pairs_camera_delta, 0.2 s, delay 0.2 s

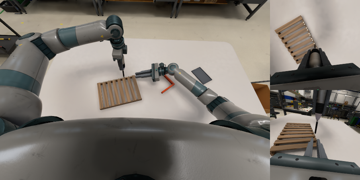R 15 -113 756, -93 10 34, 5 -91 42, 15. L -89 -162 660, 0 42 91, 6 -91 42, 36. Base. Camera 710, 0 -42 -91

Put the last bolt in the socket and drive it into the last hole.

R: position x=+0 y=+0 z=+0 | L: position x=+3 y=+3 z=+5 grip=-35 | base forward=+0 left=+0 turn_left=+0.0
